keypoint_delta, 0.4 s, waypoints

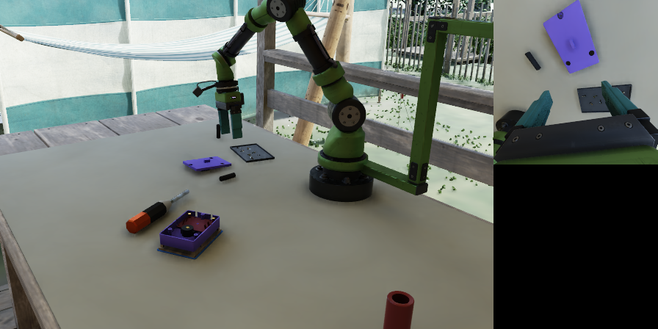R -44 448 1466, 10 99 -12, -38 15 91, 94. Camera 548, 0 35 94, 100 -1 0

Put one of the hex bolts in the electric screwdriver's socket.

R597514574436519517474486531
